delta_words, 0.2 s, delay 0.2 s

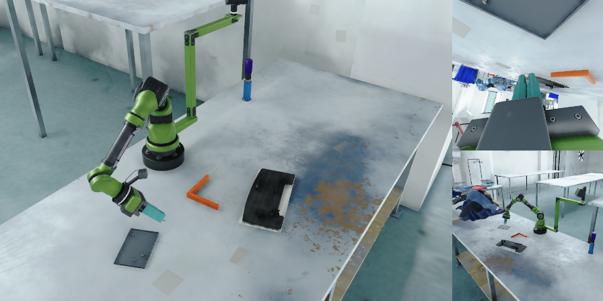R -181 912 964, 74 67 5, -35 31 89, 6. Camera 1005, 2 56 83, 100 -3 0

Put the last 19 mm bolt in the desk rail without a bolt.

R right 86 up 1 away 51 tipnear 28 ccw 25 tipleft 2 close 6
